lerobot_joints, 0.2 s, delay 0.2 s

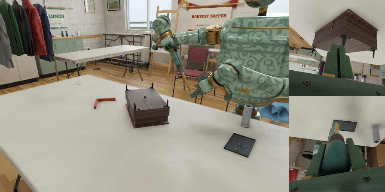R joints 80 62 -54 107 139 -100 -32, 475 -234 326, 10 56 -82, -94 -22 -26, 34. L joints 62 2 -51 76 103 -90 161, 495 -132 193, -12 -72 -68, 99 -17 0, 2. Torso joints 313. Base. Camera 1269 240 515, -70 -61 -36, -65 76 -1
{"right_j1.pos": 79.7, "right_j2.pos": 62.2, "right_j3.pos": -54.1, "right_j4.pos": 106.8, "right_j5.pos": 139.2, "right_j6.pos": -100.2, "right_j7.pos": -32.3, "right_grip.pos": 31, "left_j1.pos": 61.7, "left_j2.pos": 1.8, "left_j3.pos": -51.5, "left_j4.pos": 75.5, "left_j5.pos": 103.0, "left_j6.pos": -89.7, "left_j7.pos": 160.5, "left_grip.pos": 1, "t1.pos": 312.8, "forward.pos": 0.0, "left.pos": 0.0, "turn_left.pos": 0.0}

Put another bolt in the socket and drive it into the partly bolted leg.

{"right_j1.pos": 79.8, "right_j2.pos": 62.2, "right_j3.pos": -54.1, "right_j4.pos": 106.8, "right_j5.pos": 139.3, "right_j6.pos": -100.3, "right_j7.pos": -32.2, "right_grip.pos": 0, "left_j1.pos": 62.0, "left_j2.pos": 1.6, "left_j3.pos": -51.7, "left_j4.pos": 76.0, "left_j5.pos": 103.0, "left_j6.pos": -89.8, "left_j7.pos": 161.4, "left_grip.pos": 0, "t1.pos": 312.8, "forward.pos": 0.0, "left.pos": 0.1, "turn_left.pos": 0.0}
